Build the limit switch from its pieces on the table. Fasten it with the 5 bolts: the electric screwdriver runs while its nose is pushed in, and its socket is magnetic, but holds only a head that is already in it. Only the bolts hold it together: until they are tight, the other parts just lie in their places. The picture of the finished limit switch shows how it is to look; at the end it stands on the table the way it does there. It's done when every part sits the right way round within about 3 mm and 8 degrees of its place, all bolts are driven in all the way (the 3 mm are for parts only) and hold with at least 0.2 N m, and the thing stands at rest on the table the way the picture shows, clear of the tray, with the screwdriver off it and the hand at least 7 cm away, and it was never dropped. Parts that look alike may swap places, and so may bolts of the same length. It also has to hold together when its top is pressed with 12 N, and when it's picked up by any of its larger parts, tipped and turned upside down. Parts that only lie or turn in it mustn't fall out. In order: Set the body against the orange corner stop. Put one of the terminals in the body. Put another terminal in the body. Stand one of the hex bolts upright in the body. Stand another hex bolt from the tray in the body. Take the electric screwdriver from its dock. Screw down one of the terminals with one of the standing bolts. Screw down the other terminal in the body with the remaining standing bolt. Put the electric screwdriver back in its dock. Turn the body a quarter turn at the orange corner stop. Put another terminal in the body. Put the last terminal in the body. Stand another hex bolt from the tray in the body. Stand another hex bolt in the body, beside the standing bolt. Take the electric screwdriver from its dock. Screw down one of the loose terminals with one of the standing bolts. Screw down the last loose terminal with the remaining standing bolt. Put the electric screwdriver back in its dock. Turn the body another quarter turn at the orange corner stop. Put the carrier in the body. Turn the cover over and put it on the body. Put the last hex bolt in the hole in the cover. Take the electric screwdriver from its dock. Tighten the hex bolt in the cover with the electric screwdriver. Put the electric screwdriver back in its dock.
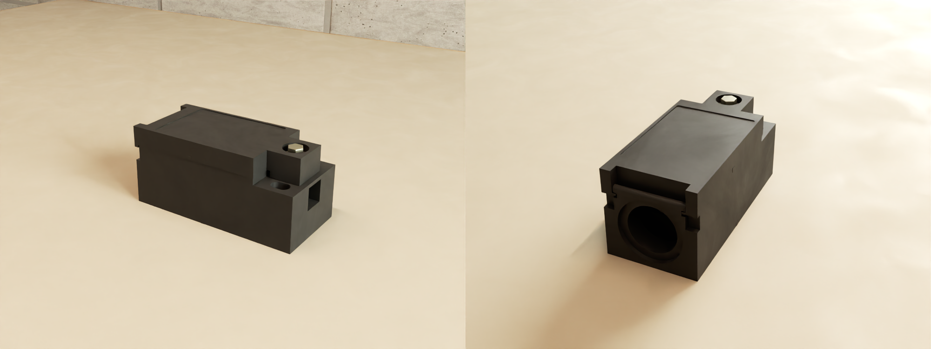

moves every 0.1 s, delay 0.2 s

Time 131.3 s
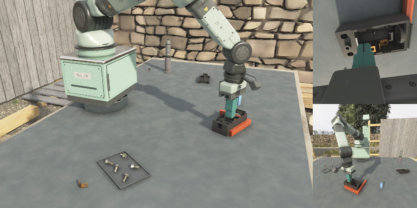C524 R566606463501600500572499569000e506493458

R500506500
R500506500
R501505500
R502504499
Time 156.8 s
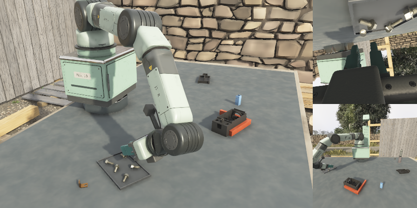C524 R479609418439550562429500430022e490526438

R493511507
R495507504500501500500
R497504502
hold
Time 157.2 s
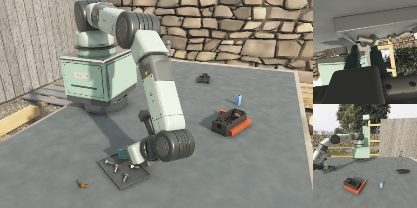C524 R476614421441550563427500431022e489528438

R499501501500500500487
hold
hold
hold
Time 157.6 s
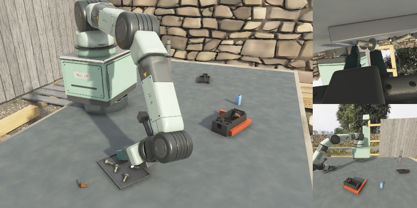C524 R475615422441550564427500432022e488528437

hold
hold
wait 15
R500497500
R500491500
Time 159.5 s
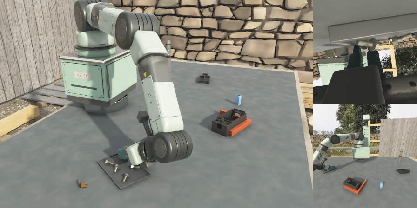C524 R475615422441550564427501432014e488528437

R504485502499499498500
R510482505498499495500
R520481510497498490500
R528482515497496485500
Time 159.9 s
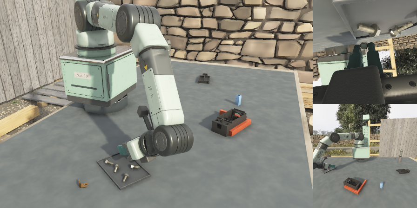C524 R476610423442552563427501431014e489523438

R533485519496495482500
R535487520496495481500
R536488520495494481500
R535490520494494481500
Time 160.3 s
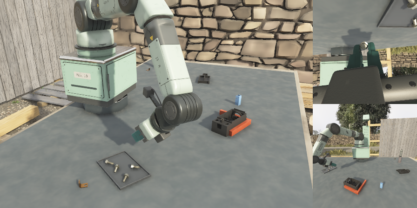C524 R489603429452567556433513427014e491505442

R536491520494494481500
R536492520494493481500
R536493520493492482500
R536494520492492482500
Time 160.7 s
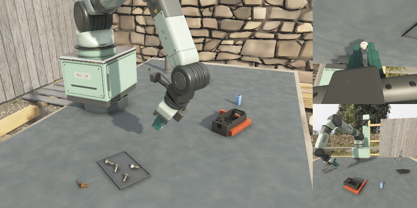C524 R504599438468583546446524419014e491488448

R538495520492492482500
R538496519492492483500
R537497519491492484500
R538498520490491483500
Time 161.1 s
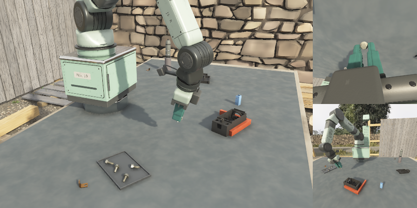C524 R518597446485593534461526411014e490476455

R538499520490491483500
R538500520490491484500
R539502520489491484500
R536505518489491485500
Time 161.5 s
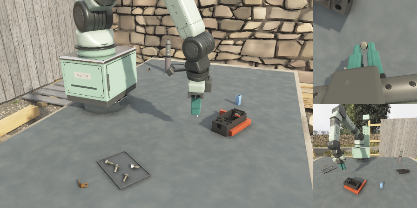C524 R536597455507598517481519404014e492471461

R530509516490493488500
R523513512492495491500
R513514507495497495500
R504513502
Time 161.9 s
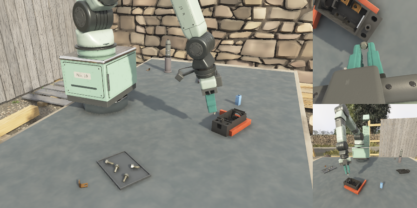C524 R551600462525597504495506400014e498470468

R500509500
hold
hold
hold
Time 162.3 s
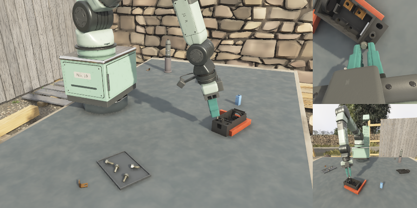C524 R553604463528596502497503400014e502474469

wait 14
R499500498501500500500
R499500496
R499501497501500499500
R499502500
R499503500
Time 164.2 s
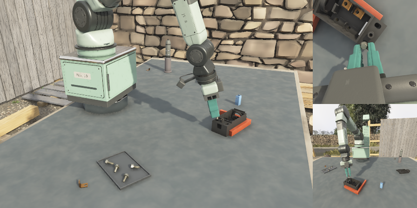C524 R552604462528596503497504400014e501474467

R500504500
R500505500
R500506500
R500506500
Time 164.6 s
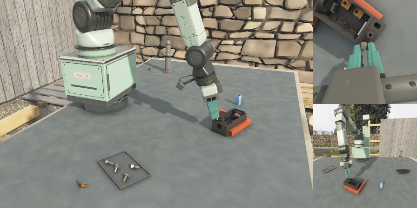C524 R552606462528596503497504400014e501476466

R500504500
hold
hold
hold
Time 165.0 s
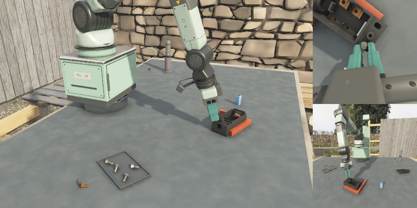C524 R552608462528596503497504400014e502477465

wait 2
R500500500500500500514
R500501500500500500510
hold
R500500500
hold
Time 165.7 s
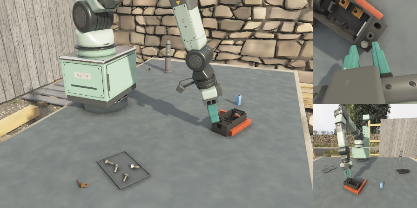C524 R552608462528596503497504400024e502477465

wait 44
R499499500
R499493500
R497487499
R493484496499503501500
R488483492498507502500
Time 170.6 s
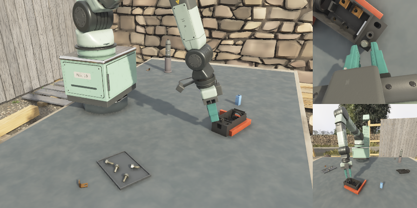C524 R552607462528596503497504400024e502476466

R480486487497513504500
R472489481495518504503
R468493479494521504500
R466495478494523504500
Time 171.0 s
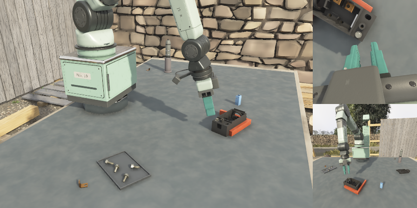C524 R546600459525597498486501401024e499469471

R467496477493523503495
R466498478492523502500
R466499478491523501500
R467500478490523500500
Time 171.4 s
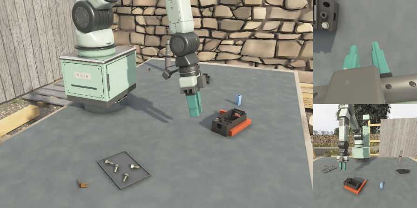C524 R532597450517597482455491411027e501464480

R467501478490522499500
R467501478490522498500
R466502477489522497500
R466503477489521496500
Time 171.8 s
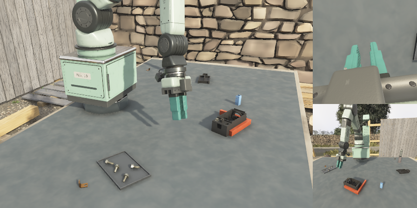C524 R518597440508593464428481433022e506466487

R465504477488521496500
R465505478488520495500
R466506478487519493500
R466506478487520492500
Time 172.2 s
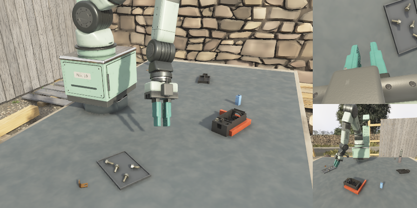C524 R503599431499586449410477463022e510471485

R467507478487519492500
R466508477486518492500
R467510478486516491500
R470512479487514491500
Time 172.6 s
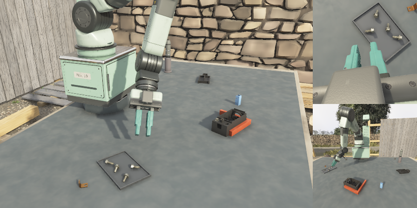C524 R489601421491575435401484495022e511479476

R477514482490511493500
R483515484492508494500
R490513488
R496511492
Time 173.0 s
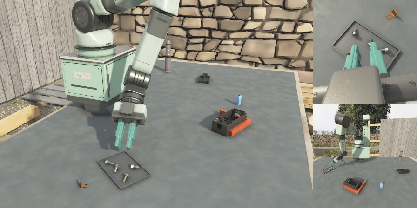C524 R477606413484564425401496517022e511492465

R499506495
R500502499500500500500
hold
hold
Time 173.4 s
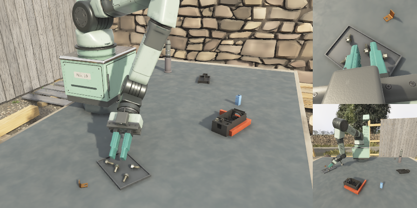C524 R473611408483561423402500521022e510498460

R500500500
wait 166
R500501499500501500500
R499504497501503500500
R498506495501504501500
R498508493501503501500
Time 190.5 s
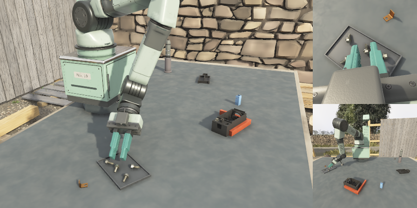C524 R473611408483561423402500522022e510498460

R498508493501502500500
R498506495
R499505497
R500503498
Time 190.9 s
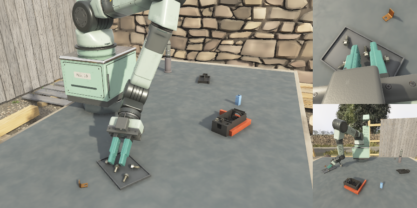C524 R472614405479562424404499526022e510501459

hold
hold
R500500500500500500487
hold
hold
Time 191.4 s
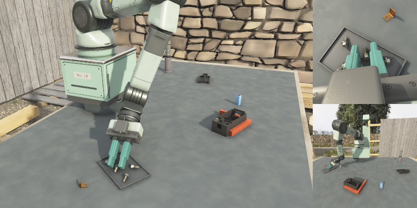C524 R472616404479562425404500527022e509502458

hold
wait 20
R500496500
R500490500
R505484503502500500500
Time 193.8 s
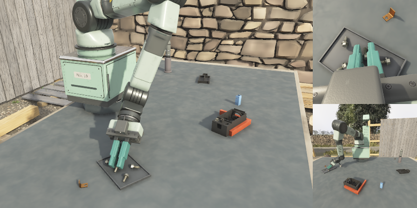C524 R472616404479562425404500527014e509502458

R512482506505500500500
R522481511509500500500
R532483516514499499500
R538485520517498499500
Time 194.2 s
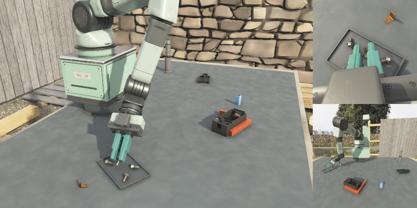C524 R475610406479565427404499526014e509494461

R539488521517498499500
R541490522517499499500
R541492522518498498500
R543493523518498498500
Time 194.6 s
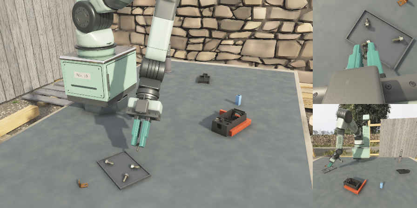C524 R490603414482580443403494523014e510480474

R542493522518498498500
R542493523518498498500
R542494523518497497500
R542496524518497497500
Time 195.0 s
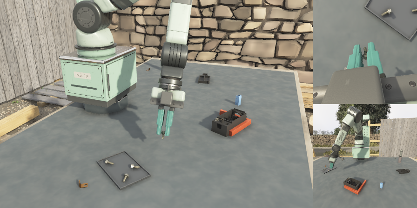C524 R508600423486592465402492519014e519481493

R541497524518498497500
R541498523518498497500
R541499523518498497500
R541500523518497497500
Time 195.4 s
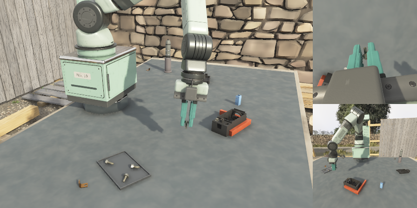C524 R526597433490599489401492513014e521482496

R542501524518497496500
R542503523518498495500
R541506523517498495500
R536509521515498496500
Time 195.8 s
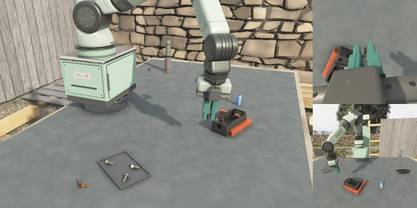C524 R545597443495599516400494506014e522486491

R529512516512499497500
R519515510508500497500
R508516505504500498500
R501512501
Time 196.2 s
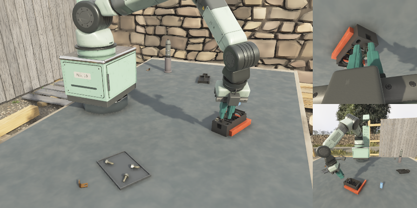C524 R560600452499593536400498503014e523496483

hold
hold
R500500500
hold
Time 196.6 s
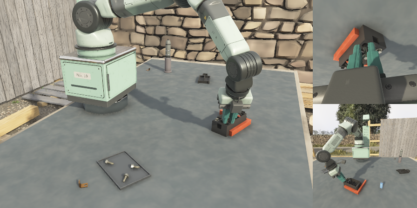C524 R562605453500592540400499503014e524501481

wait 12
R500501500500500501500
R500502500501500503500
R500503500502500504500
R500504500
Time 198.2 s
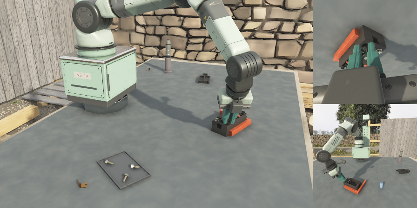C524 R562605453499592540400498503014e524501481

R499505500
R500505500
R500506500
R500504500
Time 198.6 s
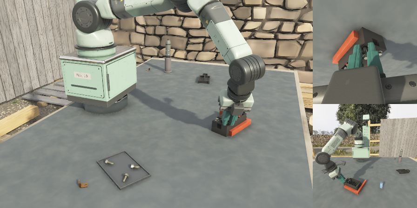C524 R562607453497591541400495503014e524504480

R500502500
hold
hold
hold
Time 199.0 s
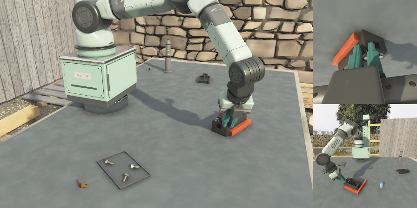C524 R562608453497591541400495503014e524505480

hold
R500500500500500500515
R500500500500500500510
hold
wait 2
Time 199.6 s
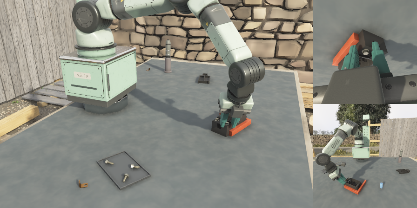C524 R562608453497591541400495503024e524505480

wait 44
R500498499
R500492498
R499486500
R498482506499498499500e500483511
R497480517499496498500
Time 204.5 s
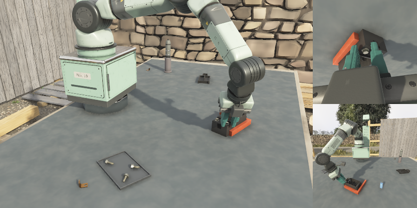C524 R562607452497591541400495503024e524504480

R494481530498493497500
R491482541498491496534
R490483547498491496500
R489485549497491497500
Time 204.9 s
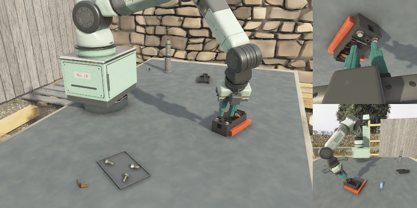C524 R560599459497592539400498497024e524494487

R489486549497490497500
R489487550497490496500e489471536
R489488548498490497500
R490488549498490497500
